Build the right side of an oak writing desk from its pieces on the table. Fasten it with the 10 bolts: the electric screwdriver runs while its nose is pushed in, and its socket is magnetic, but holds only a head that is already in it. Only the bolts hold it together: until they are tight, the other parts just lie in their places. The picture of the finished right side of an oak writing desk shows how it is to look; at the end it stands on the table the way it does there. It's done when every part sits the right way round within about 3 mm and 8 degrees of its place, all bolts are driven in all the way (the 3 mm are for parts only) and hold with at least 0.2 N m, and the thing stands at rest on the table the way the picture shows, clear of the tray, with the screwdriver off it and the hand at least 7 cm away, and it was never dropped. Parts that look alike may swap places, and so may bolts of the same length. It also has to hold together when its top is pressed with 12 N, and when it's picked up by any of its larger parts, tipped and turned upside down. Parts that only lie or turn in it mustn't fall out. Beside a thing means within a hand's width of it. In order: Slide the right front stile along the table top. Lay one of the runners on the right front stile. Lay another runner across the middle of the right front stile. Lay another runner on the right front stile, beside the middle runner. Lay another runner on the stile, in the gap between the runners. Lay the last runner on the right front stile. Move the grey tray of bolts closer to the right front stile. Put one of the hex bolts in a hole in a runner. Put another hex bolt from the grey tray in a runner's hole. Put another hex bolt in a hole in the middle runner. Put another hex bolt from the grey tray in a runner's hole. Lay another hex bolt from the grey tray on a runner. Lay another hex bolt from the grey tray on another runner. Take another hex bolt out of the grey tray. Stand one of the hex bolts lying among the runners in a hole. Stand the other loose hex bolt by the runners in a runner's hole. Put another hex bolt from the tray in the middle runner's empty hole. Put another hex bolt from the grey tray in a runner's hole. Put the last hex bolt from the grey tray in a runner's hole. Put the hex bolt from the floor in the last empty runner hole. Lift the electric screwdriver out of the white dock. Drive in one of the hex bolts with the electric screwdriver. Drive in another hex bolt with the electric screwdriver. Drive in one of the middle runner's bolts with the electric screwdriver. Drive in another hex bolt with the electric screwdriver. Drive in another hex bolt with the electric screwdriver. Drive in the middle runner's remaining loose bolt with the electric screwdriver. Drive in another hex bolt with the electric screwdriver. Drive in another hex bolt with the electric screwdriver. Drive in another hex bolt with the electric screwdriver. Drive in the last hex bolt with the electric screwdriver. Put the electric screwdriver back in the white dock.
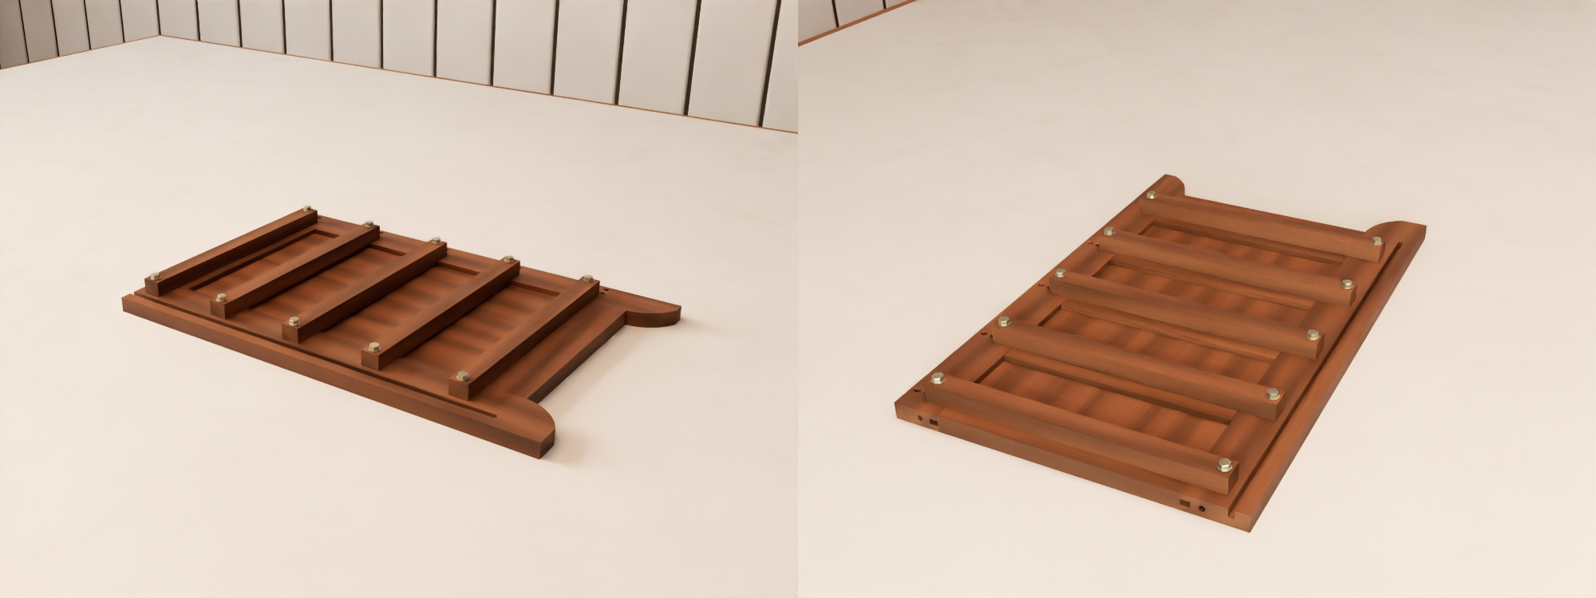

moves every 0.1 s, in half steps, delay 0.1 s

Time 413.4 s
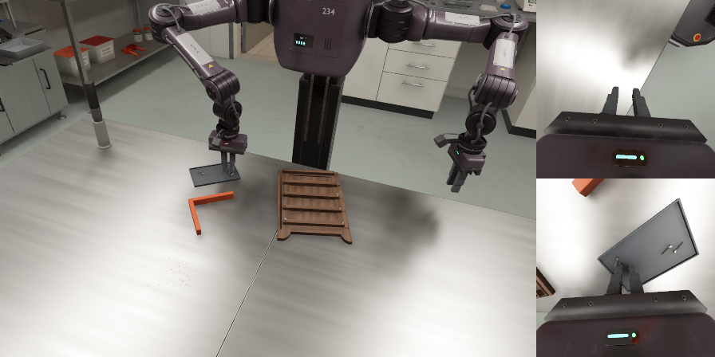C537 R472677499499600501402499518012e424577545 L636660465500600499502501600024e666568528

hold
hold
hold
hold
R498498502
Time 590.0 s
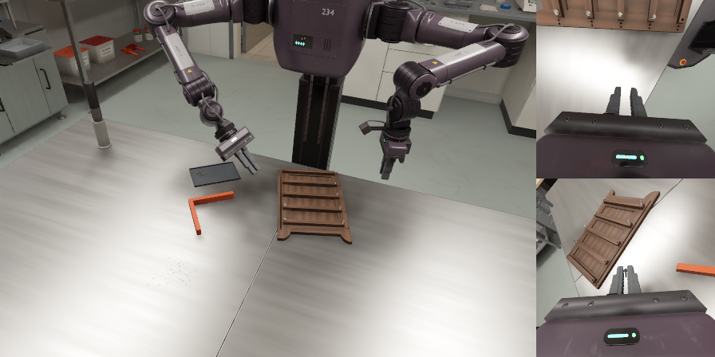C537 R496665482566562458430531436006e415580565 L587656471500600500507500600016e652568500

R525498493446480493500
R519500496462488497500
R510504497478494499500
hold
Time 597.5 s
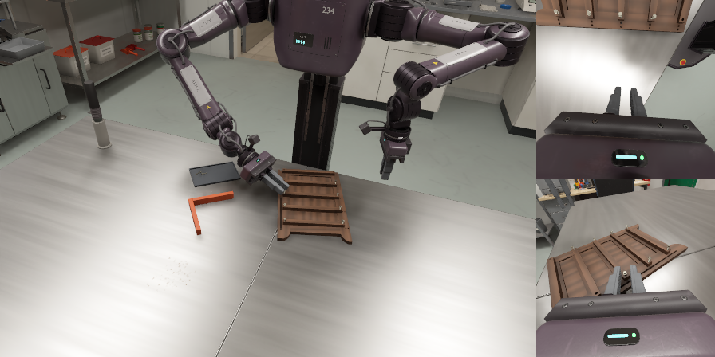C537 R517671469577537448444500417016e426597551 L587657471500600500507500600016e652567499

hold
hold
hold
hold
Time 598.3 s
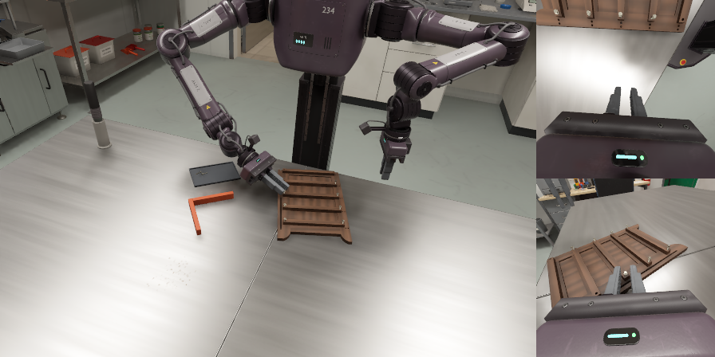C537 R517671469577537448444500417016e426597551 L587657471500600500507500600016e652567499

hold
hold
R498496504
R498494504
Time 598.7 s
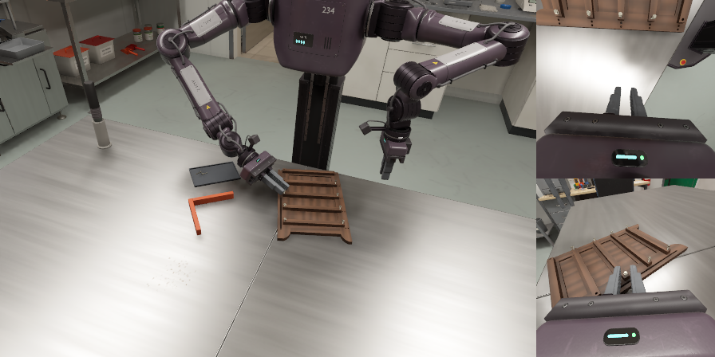C537 R517671469577537448444500417016e426597551 L587657471500600500507500600016e652567499

R495488505
R493478507
R487470510504502500500e485476508
R476468515512504499500
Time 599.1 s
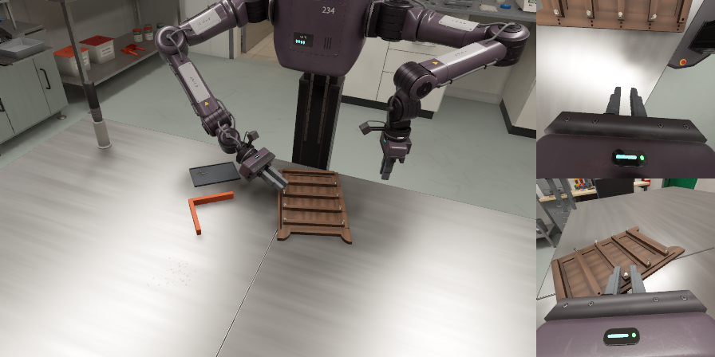C537 R515668470577537448444500417016e424595553 L587657471500600500507500600016e652567499

R465470520522508499503
R453482522538516499500
R444496525554524501500
R434508528566532502495
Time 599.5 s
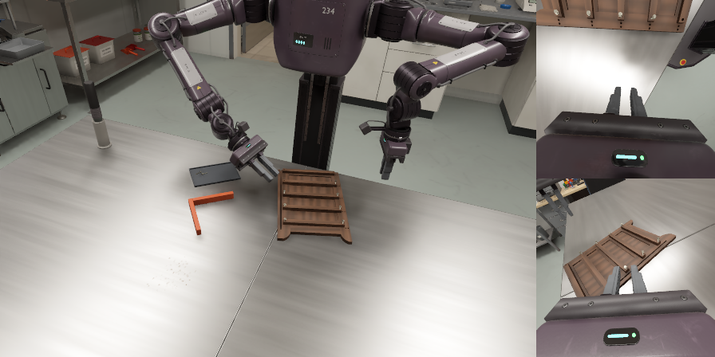C537 R506663474572549450436519426019e419587558 L587657471500600500507500600016e652568500

R428512529572538503500
R424514531572544505500e492462503
R423514533569550509505
R421514533567554512500
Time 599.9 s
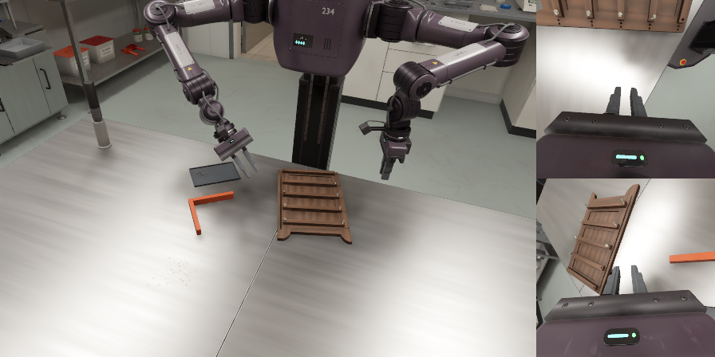C537 R490666480556574463418546468015e416579562 L587657471500600500507500600016e652568499

R419514532565556514500
R419512532560560518500
R421510535556564523500
R421510535551564527500
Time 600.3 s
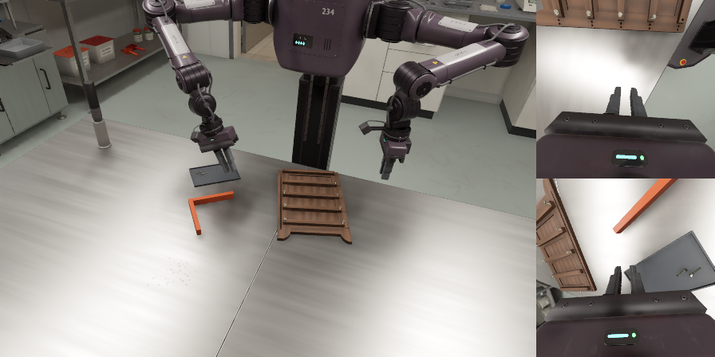C537 R473668487534592482412538528014e416574561 L587657471500600500507500600016e652568500

R425510533545560526500e515486460
R436510530535554525500
R451506524528542522500
R468504516518528514500
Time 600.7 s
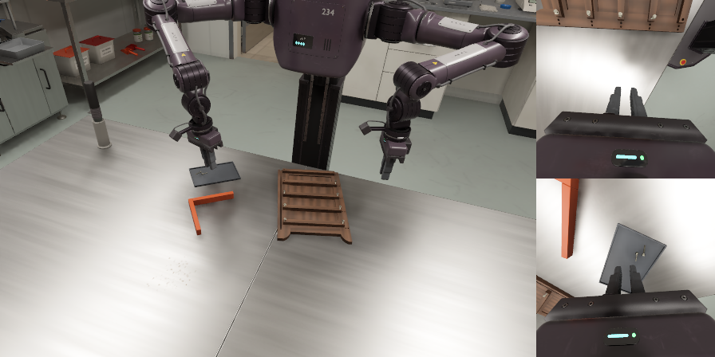C537 R457670494512599502430508571014e418572554 L587657471500600500507500600016e652568500

R481502508509516509500
hold
R500500504502502502500
hold
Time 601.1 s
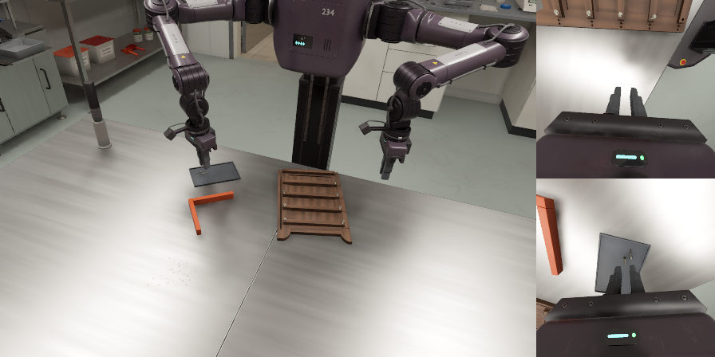C537 R454671495507599507438499578014e419572552 L587657471500600500507500600016e652568500

hold
hold
hold
hold
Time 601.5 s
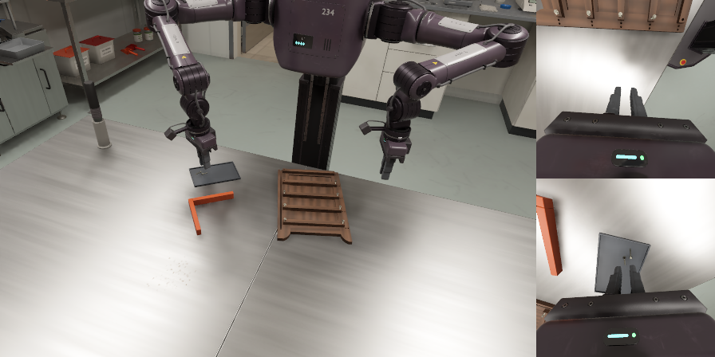C537 R454671496507599508438498578014e420572551 L587657471500600500507500600016e652568500

hold
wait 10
R500498502500500500503
R500500500500502500500
R500500500498508502500
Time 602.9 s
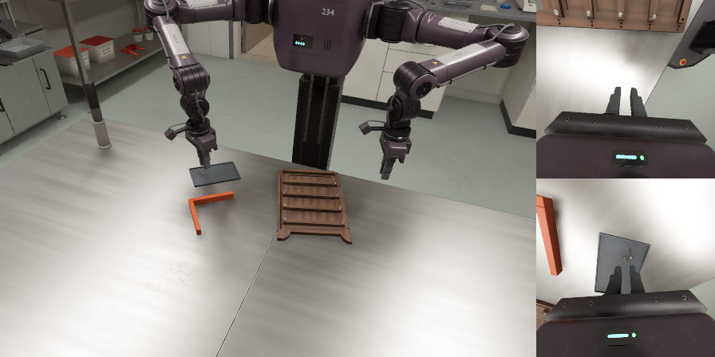C537 R454671496507599508438498578014e420572551 L587657471500600500507500600016e652568500

R500502500498516504500
R500506500498526504503
R500508498497530506494
R500510498497532506500
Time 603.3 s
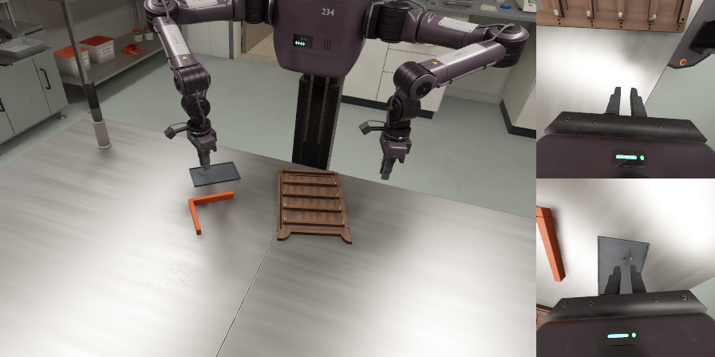C537 R454672495505600505450498587017e419573551 L587657471500600500507500600016e652568500

R500510498497532506500
R498510500497532506504
R498508498497530506500
R500508498497528506500
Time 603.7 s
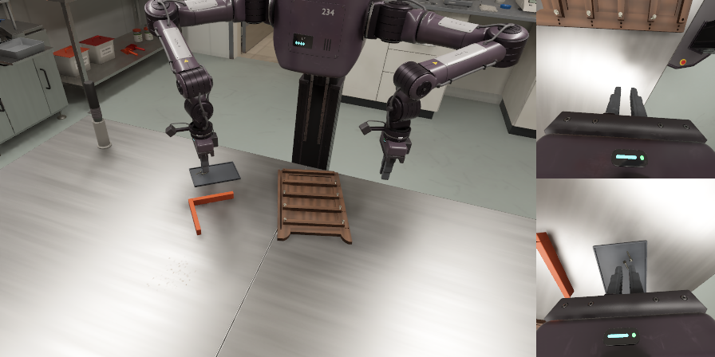C537 R454674494502600503470498595011e420575551 L587657471500600500507500600016e652568500

R500510500498520504500
R500510502498510502500
R500508502
R500506502
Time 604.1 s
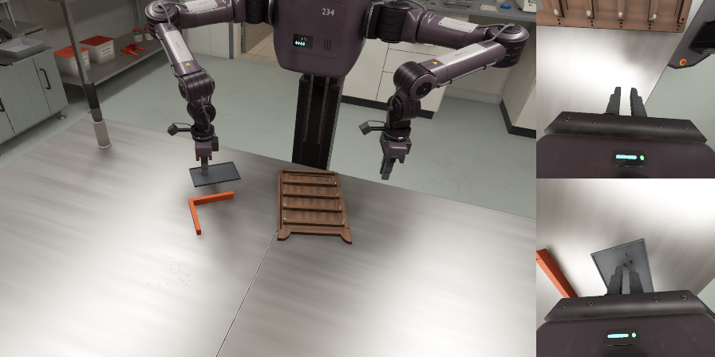C537 R454676494499600501485499599011e420576551 L587657471500600500507500600016e652568500

hold
hold
R500500502500500500496
hold
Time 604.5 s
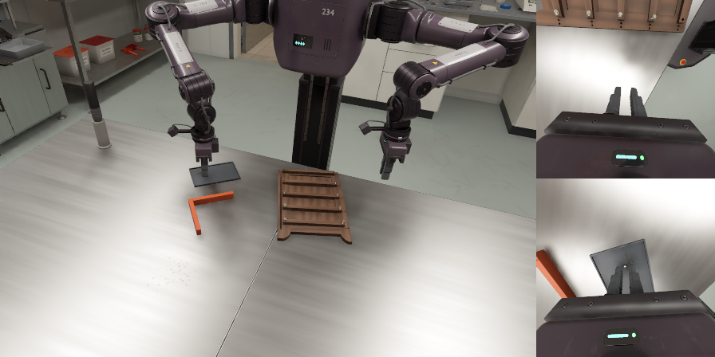C537 R454677494499600501485499599011e420577551 L587657471500600500507500600016e652568500

hold
hold
hold
R502500500
R504500499
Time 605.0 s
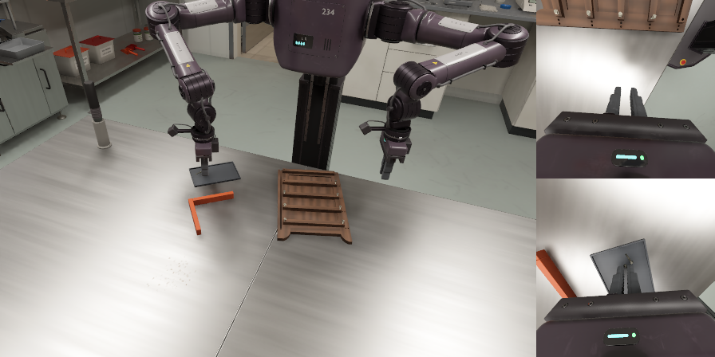C537 R454677494499600501485499599006e420577551 L587657471500600500507500600016e652568500

R505502495
R505502493
R505502493
R504502497500500500507
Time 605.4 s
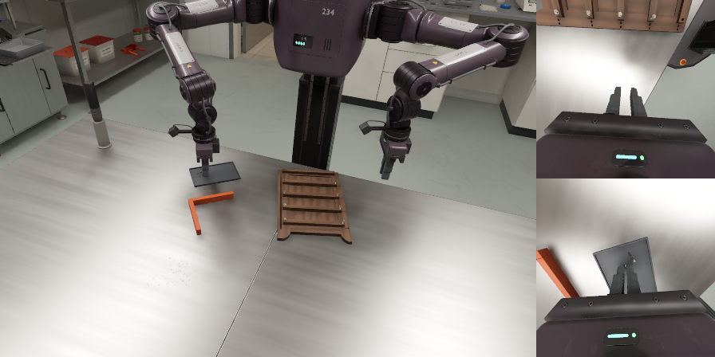C537 R454677492499600501485499599005e421577549 L587657471500600500507500600016e652568500

hold
hold
hold
hold
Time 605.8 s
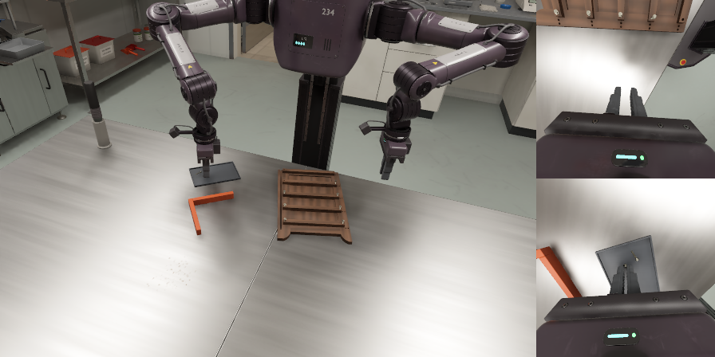C537 R455677491499600501485499599010e421577548 L587657471500600500507500600016e652568500

hold
R500498502
R500494502e502492496
R500488502500498498500
R502486502500490498505
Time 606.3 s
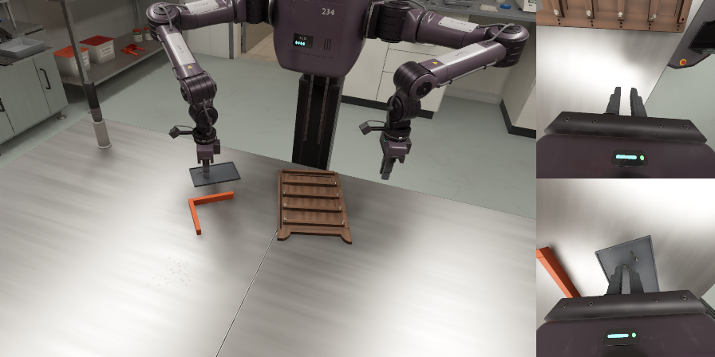C537 R455677492499600501485499599012e421576548 L587657471500600500507500600016e652568500

R500486504500482496500
R500486504503474494500
R501488506503468494500 L500498502
R501488506503466494505
